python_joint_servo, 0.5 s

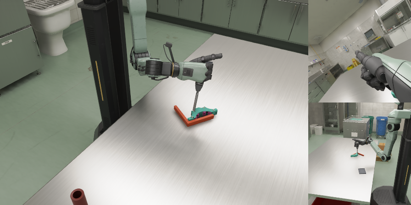R joints 53 3 117 78 -85 13, 515 -140 955, 42 86 -29, 91 -39 16, 0, tips 80 114 95, 29 41 75, 6 38 73, -15 39 78. Torso joints 539. Base. Camera 694 -1130 1542, -33 71 -63, 91 41 -1
arm.servo_j([0.917, 0.045, 2.041, 1.356, -1.479, 0.226])
arm.gripper.move(0.000)
arm.move_thumb(0.080, 0.114, 0.095)
arm.move_index(0.029, 0.041, 0.075)
arm.move_middle(0.006, 0.038, 0.073)
arm.move_ring(-0.015, 0.039, 0.078)
torso.move(0.539)
base.move(0.000, 0.000, 0.000)

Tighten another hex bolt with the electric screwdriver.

arm.servo_j([0.920, 0.049, 2.037, 1.353, -1.483, 0.220])
arm.move_thumb(0.079, 0.114, 0.096)
arm.move_index(0.029, 0.044, 0.072)
arm.move_middle(0.006, 0.041, 0.069)
arm.move_ring(-0.015, 0.041, 0.074)
